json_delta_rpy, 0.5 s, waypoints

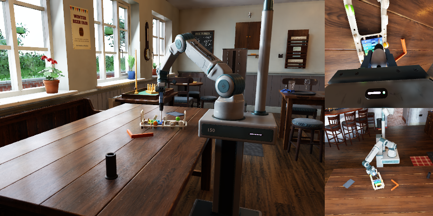R -217 -463 162, 41 11 -91, 86 28 42, 34. Base. Camera 1313 99 444, -92 -33 -19, -34 94 0

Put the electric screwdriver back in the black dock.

{"arm": {"position": {"x": 21.8, "y": 4.8, "z": 42.6}, "rotation": {"roll": -4.0, "pitch": 13.8, "yaw": -0.6}, "grip": 0.00}, "base": {"forward": -0.1, "left": -0.1, "turn_left": 0.0}}
